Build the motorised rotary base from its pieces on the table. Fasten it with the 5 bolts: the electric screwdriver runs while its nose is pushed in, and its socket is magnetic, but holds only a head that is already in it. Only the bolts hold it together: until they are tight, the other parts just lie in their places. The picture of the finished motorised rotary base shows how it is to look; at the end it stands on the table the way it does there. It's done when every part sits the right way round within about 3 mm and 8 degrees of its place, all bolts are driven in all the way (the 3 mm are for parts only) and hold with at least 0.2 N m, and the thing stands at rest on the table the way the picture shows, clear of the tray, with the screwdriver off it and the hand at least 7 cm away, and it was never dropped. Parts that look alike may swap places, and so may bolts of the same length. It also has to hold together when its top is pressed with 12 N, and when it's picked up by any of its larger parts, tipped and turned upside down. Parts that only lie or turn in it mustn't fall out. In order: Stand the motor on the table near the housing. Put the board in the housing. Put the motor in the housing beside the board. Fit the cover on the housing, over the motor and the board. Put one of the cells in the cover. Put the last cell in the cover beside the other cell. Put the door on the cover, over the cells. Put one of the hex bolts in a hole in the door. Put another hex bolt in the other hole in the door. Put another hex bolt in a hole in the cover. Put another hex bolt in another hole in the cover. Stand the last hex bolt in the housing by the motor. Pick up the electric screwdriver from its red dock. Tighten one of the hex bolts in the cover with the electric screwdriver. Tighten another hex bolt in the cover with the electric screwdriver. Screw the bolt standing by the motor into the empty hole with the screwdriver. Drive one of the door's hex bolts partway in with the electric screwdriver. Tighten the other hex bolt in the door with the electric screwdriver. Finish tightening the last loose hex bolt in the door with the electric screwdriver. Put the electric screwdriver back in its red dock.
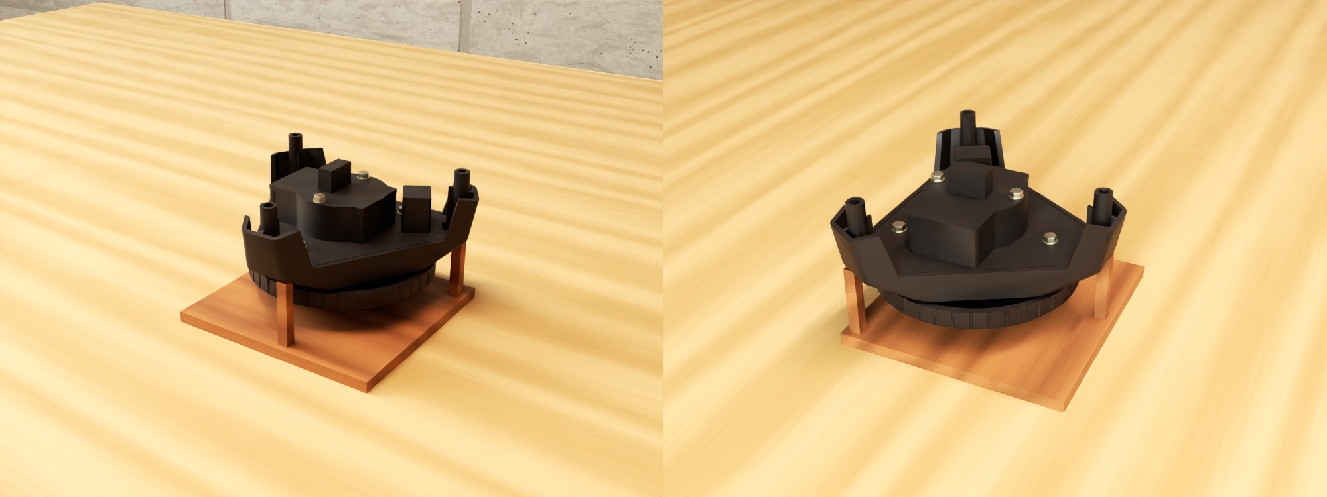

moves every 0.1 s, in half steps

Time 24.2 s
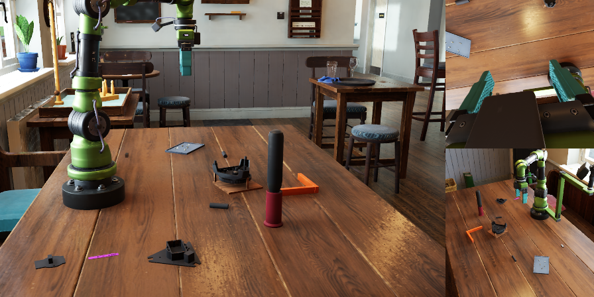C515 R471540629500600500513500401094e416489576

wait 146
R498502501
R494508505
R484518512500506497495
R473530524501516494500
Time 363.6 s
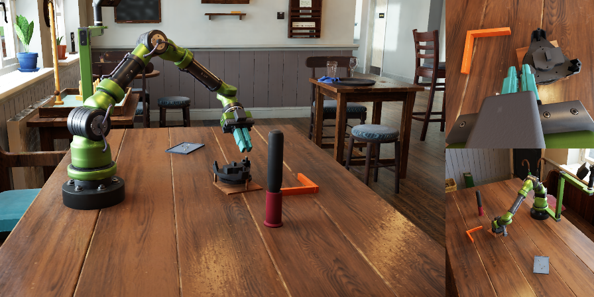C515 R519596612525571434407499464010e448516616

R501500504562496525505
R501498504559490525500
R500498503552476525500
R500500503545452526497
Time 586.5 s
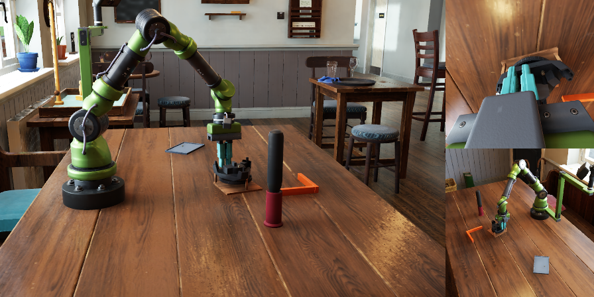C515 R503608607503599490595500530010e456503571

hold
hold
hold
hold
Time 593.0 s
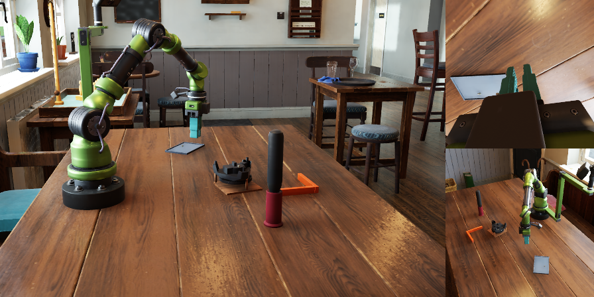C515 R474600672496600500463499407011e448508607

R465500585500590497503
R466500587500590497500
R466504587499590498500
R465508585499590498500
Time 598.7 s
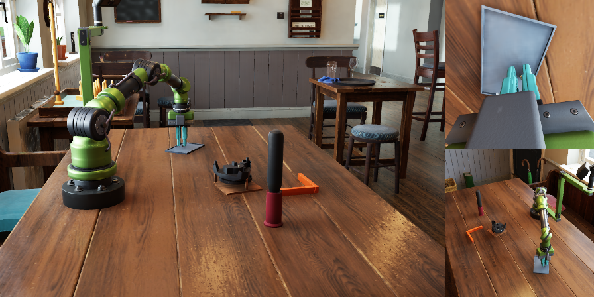C515 R460618710499600500400499501012e440539637

R502512499
hold
R500502500
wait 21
R500500500500500500496
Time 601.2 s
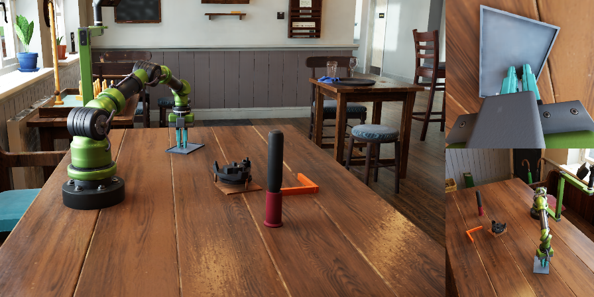C515 R460620709499600500400499501012e440540637

hold
hold
R500500500500500500497
hold
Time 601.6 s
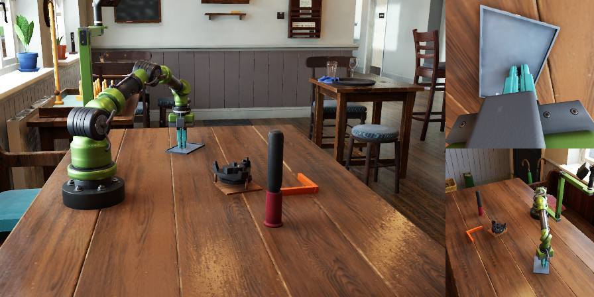C515 R460620709499600500400499501006e440540637

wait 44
R499492498
R500484497
R509480485
R518484471497500500500
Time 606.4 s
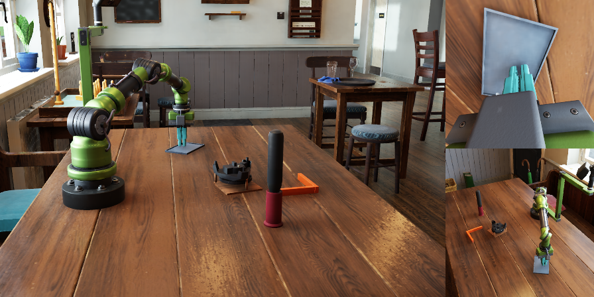C515 R461617708499600500400499501006e441537636

R529486450492498499500e522466473
R544486429489496499500
R551484415486496498500
R553484411483496498500
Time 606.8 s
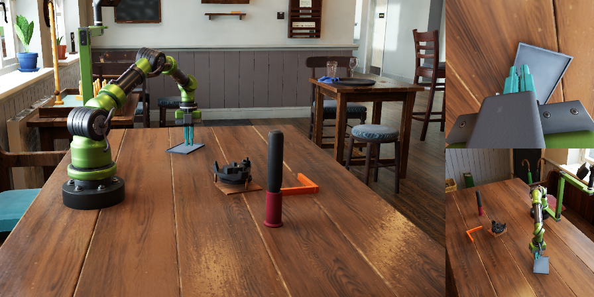C515 R469614694501600492400501498006e445528629

R553482409482496499500
R553482409482494499500
R555482410483494498500
R555482410483496498500
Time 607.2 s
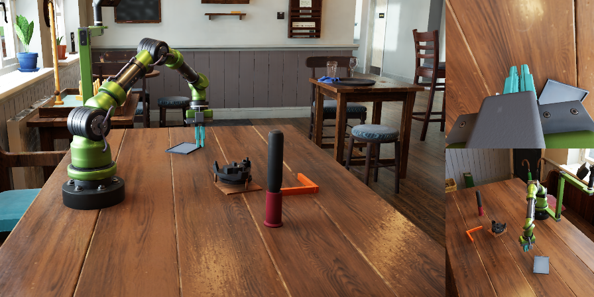C515 R481610674503598480400502494006e448521621

R555480410483496498500
R553480409483496498500
R552482410482496496500
R553484409482496496500e514486472
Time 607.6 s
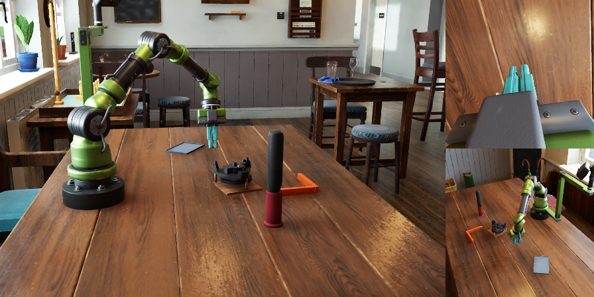C515 R493606654506595468400503491006e450516615

R553484409483496498500
R552482410483496498500
R553482411482494496500
R555482410482494496500
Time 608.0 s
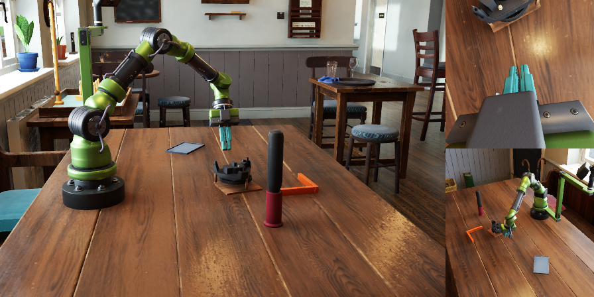C515 R505602633509590456401503487006e453513609

R555482410484496495500
R554482413484496495500
R548484421485496497500
R542486433489498499500
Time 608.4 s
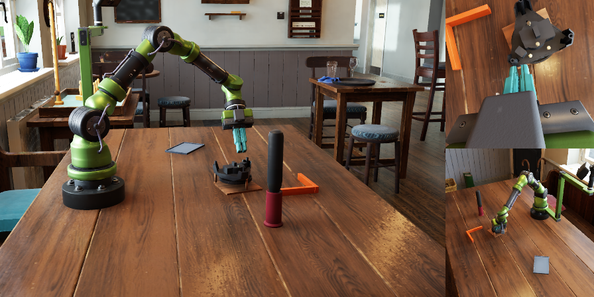C515 R517598614513583446402504483006e454512605

R529490452
R516494472499500498500
R507498490
R503500498
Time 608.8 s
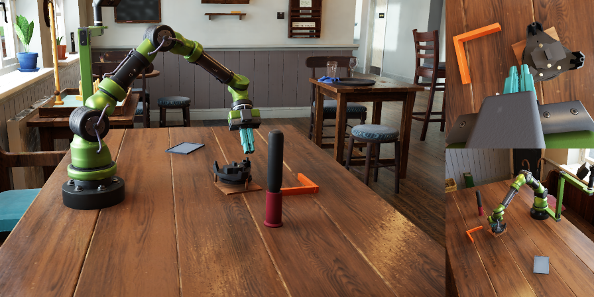C515 R521597607514582445402505483006e456512603

hold
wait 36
R500500500497500500500
R498500501490498500500
R497502502483498498500
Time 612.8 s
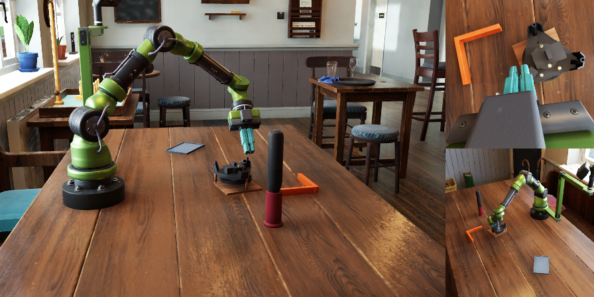C515 R521597607514580442402504482006e456512604

R497502502478498497500
R495502504475498497500
R495502504475498497500
R497502502479500496500
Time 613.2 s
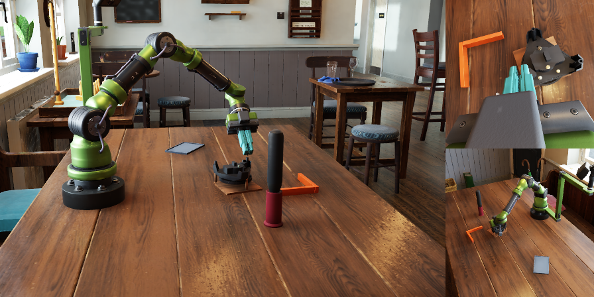C515 R520597608517568429402503480006e455517611

R498502501485500497500
R498504501492500499500
R500506500
R500504497
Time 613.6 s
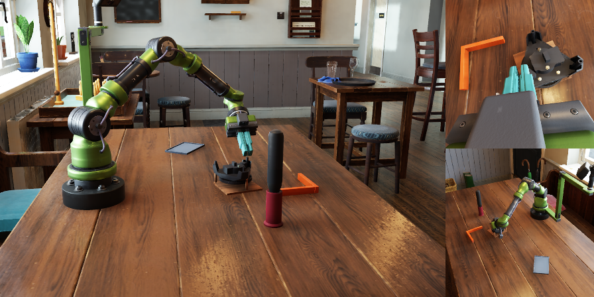C515 R520598608518562424402503479006e455520614

R500504497
R501504494497500500500
R500502497494500499500
R500500497492500499500
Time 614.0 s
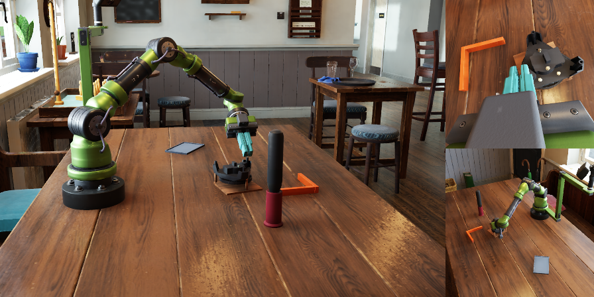C515 R520598608518561423402503479006e455521615

R500500500488500497500e505512509
R500500500488500497500
R498500501488500497500
R498500501488500497500
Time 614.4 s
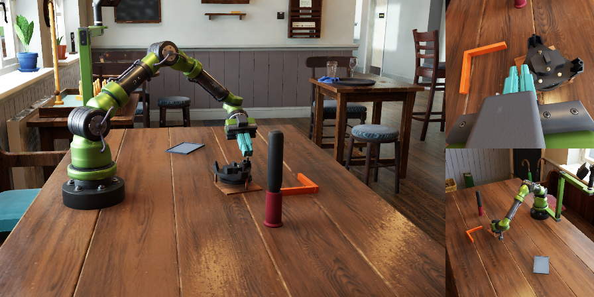C515 R520598608520553417402503479006e456524618

R498502501488500497500
R498500501488500497500
R498500501487500500500
R498500501489500499500
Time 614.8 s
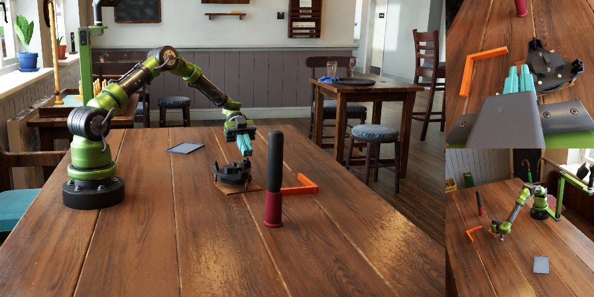C515 R520598608521544413402503478006e455528621

R501500502488500497500
R501500502488500497500
R501500502489500499500
R500500500490500497500
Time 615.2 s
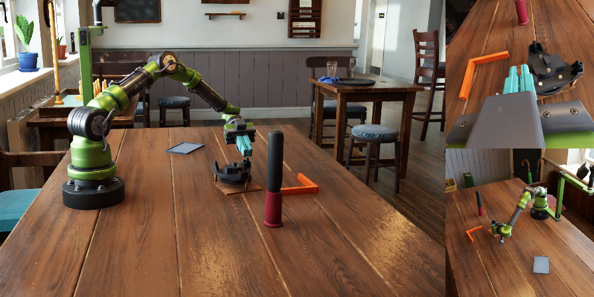C515 R520598608521536409402503478006e455532625

R500502500
R500504500
hold
hold
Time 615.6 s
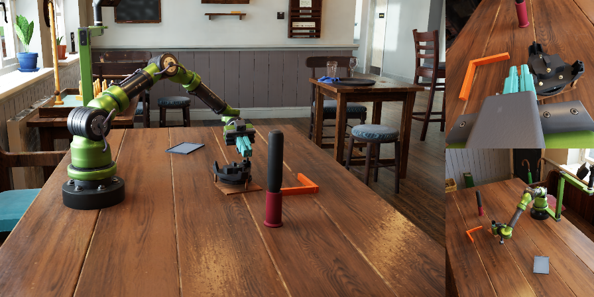C515 R520598608522533408402503478006e455534626

hold
hold
hold
hold
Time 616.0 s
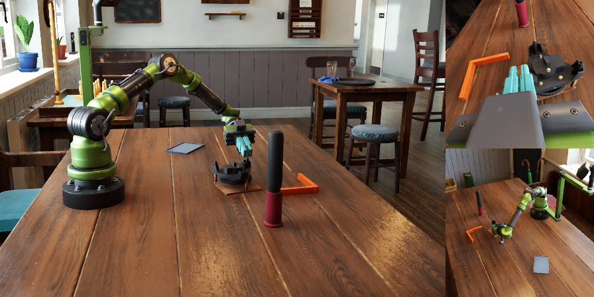C515 R520598608522533408402503478006e455534626

hold
hold
hold
R500500500500500500504
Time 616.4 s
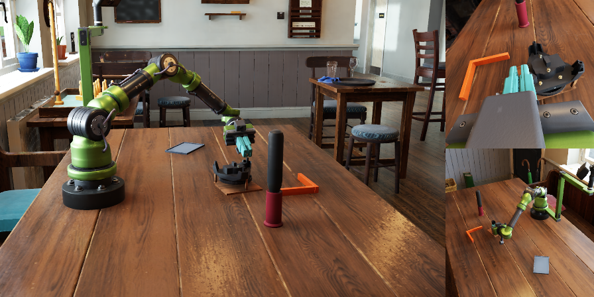C515 R520598608522533408402503478006e455534626

hold
hold
hold
hold
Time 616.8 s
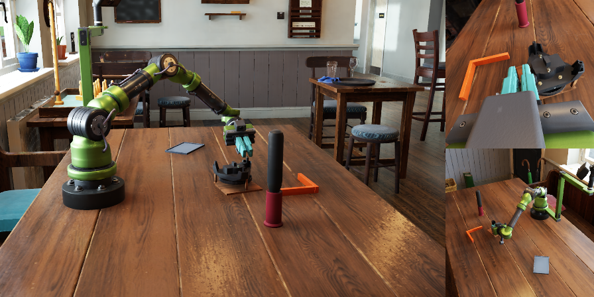C515 R520598608522533408402503478010e455534626

hold
hold
hold
hold
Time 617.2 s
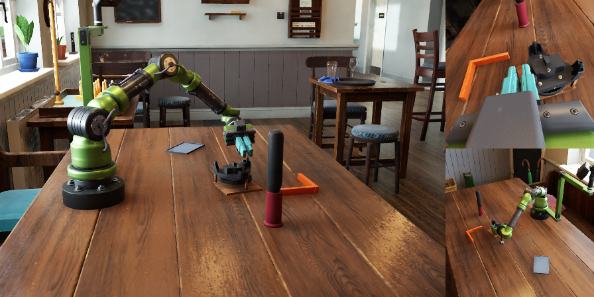C515 R520598608522533408402503478010e455534626

hold
hold
hold
hold
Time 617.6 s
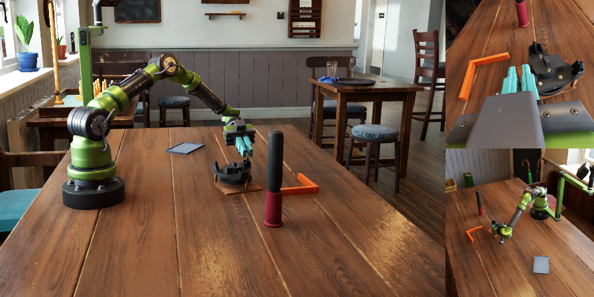C515 R520598608522533408402503478010e455534626

hold
hold
hold
hold
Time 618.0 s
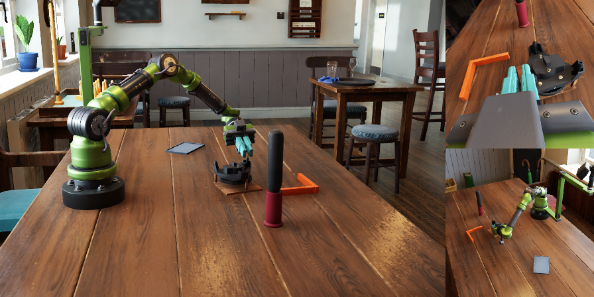C515 R520598608522533408402503478010e455534626

hold
hold
hold
hold
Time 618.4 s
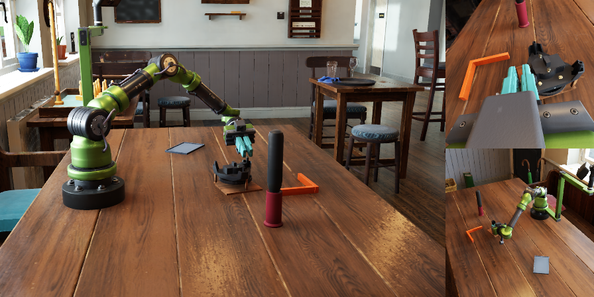C515 R520598608522533408402503478010e455534626

hold
hold
hold
hold
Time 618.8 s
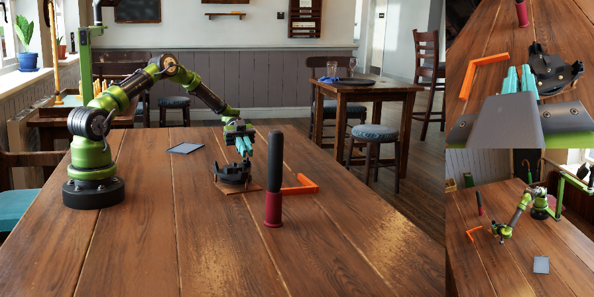C515 R520598608522533408402503478010e455534626

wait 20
R500494503
R498486501501500502505
R499484488511498504500
R502486470522496506513
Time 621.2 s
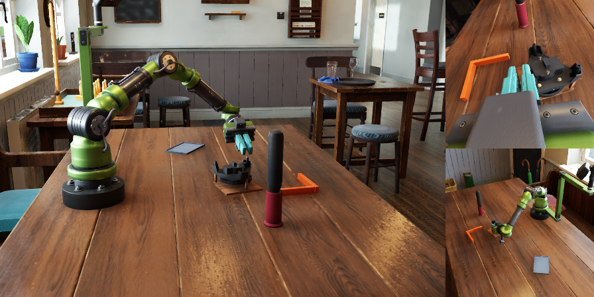C515 R519596608522537410403503478010e454530624

R505484451539496511500
R507484437555494516526
R506482430562492518500
R505480428565492518512
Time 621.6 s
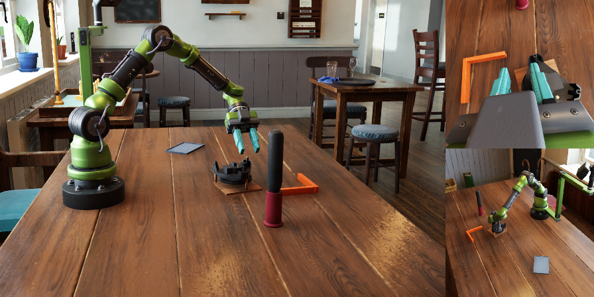C515 R521592595520569430403501474036e453510603

R507480427564492521500
R507480427564492521512
R507480424564492521500
R509478423561494521506
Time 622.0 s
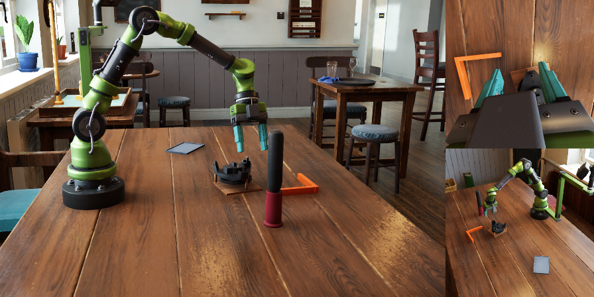C515 R522588579509596473405500469060e449499579

R511476419549494518500
R510478411533494513500
R509478407518496507500
R511478406
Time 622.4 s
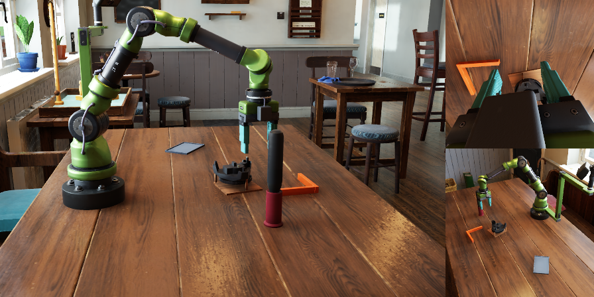C515 R524582560500600500406500465066e451500565

R510480414
R507482427
R502488450
R502496473
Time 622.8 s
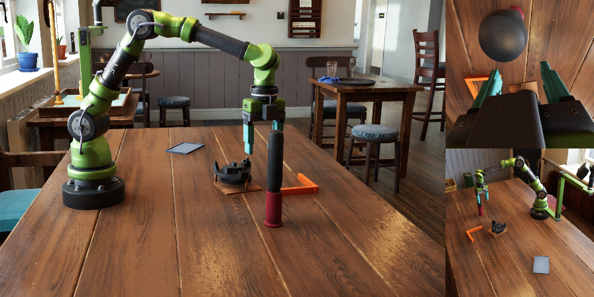C515 R526579544500600500406500465066e453502560

R501498489
hold
hold
hold
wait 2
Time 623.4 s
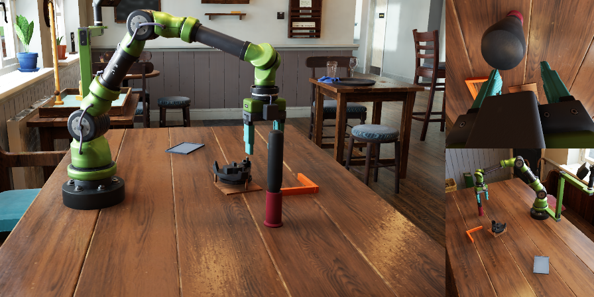C515 R526578543500600500406500465066e453502560

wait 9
R500500497
R506502488
R510504477
R513506465
